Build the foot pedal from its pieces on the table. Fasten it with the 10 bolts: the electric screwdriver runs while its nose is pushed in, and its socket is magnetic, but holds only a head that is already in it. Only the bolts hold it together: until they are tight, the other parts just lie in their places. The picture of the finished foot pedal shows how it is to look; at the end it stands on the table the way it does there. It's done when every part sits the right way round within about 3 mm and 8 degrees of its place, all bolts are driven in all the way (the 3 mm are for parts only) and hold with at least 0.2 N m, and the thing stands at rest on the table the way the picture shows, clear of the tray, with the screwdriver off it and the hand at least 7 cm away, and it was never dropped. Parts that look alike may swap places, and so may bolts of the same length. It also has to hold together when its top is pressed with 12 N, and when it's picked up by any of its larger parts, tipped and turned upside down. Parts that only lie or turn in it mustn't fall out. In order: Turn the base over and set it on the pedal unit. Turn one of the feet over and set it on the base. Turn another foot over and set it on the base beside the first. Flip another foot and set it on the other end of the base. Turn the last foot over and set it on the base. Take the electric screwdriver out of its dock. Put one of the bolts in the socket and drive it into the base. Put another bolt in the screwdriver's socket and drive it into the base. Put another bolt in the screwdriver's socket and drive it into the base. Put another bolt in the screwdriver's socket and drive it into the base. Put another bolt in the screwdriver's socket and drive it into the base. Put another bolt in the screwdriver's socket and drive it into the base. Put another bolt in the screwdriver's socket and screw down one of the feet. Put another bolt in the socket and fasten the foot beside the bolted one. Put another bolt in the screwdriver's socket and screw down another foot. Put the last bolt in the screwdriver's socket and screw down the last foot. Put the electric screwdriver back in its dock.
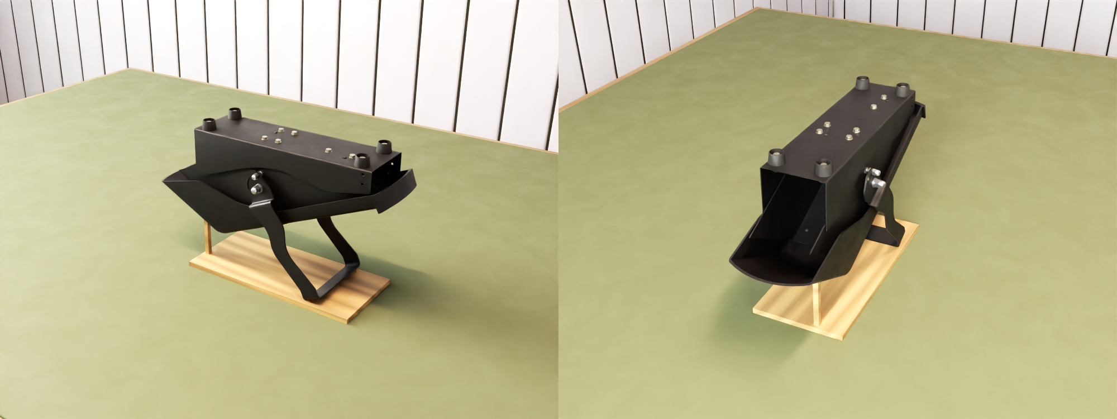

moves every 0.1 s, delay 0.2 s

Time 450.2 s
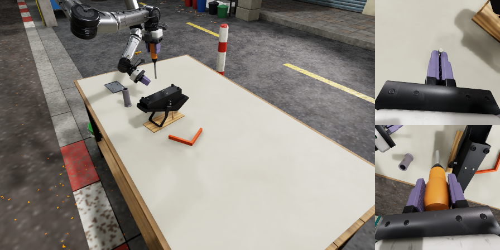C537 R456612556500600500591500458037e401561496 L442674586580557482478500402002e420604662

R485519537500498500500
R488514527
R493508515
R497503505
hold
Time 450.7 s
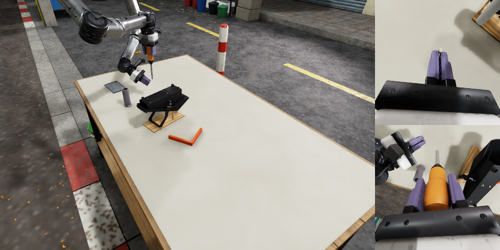C537 R448622575500600500592500461037e404569507 L442674586580557482478500402002e421604662

R500499500
hold
hold
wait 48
R500499500500502500500 L501500498500500501500
R500499500500504500500 L503501495501500502500e505499495
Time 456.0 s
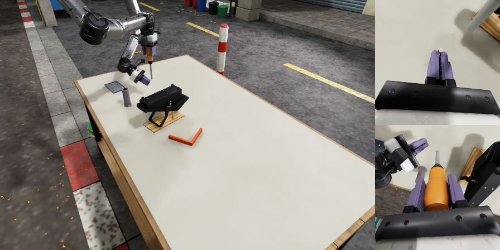C537 R448623576500600500592500461037e404570508 L442674586580557482478500402002e421604662

R500499500500505500500 L505501491501500503500
R500499500500505500500 L506501487501500504500
L506501486501500506500
L506501487501500506500
R501499500 L505501490501500504500
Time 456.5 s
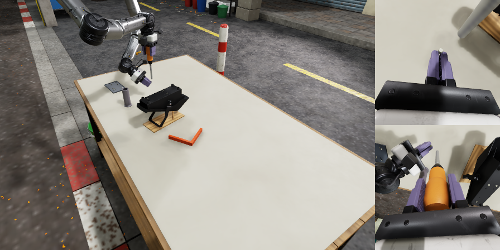C537 R447623576500600500589500454037e403571508 L444675581576562483478500402002e423604658

L503501492
L501500495500500501500
hold
hold
hold
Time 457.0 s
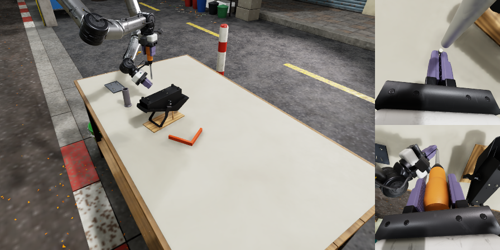C537 R448623576500600500589500454037e403571508 L445675577574565483478500402002e423604655

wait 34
L501499500
L501496500500501500500
L501493500500502500500
L501491500500503500500
L501490500500504500500
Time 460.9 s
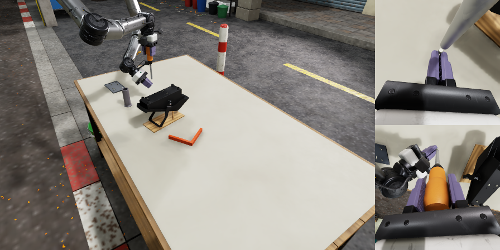C537 R448623576500600500589500454037e403571508 L445674577574566483477500403002e424604656

L501490500500503500500
L501492500500502500500
L500494500500500500500
L500497500500498500500
L500499500500496500500e500500495
